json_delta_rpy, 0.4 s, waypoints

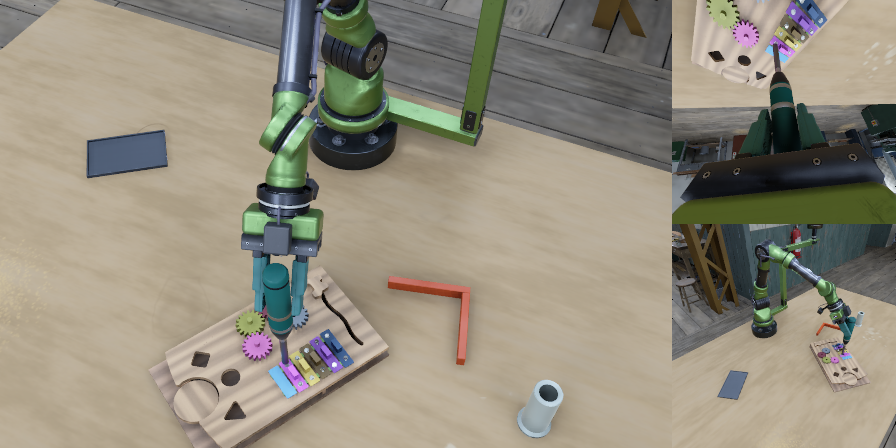R 501 115 200, 54 17 -82, -30 96 1, 37. Camera 936 397 993, -57 -26 -78, -42 91 0

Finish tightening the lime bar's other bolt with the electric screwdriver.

{"arm": {"position": {"x": -0.8, "y": 1.8, "z": -6.0}, "rotation": {"roll": 0.0, "pitch": -0.2, "yaw": 0.5}, "grip": 0.00}}
